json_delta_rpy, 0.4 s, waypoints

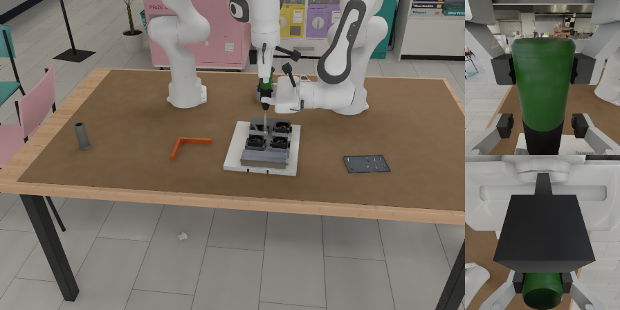R 471 31 336, 0 4 -100, 100 0 0, 37. L 472 30 269, 0 -100 0, -100 0 0, 66. Camera 1746 107 939, -80 -12 -59, -13 99 -3

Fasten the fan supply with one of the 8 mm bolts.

{"right": {"position": {"x": 0.0, "y": -0.1, "z": 1.3}, "rotation": {"roll": -0.1, "pitch": 0.0, "yaw": 0.1}, "grip": 0.34}, "left": {"position": {"x": -0.2, "y": 0.0, "z": 0.9}, "rotation": {"roll": 0.1, "pitch": 0.0, "yaw": 0.0}, "grip": 0.01}}
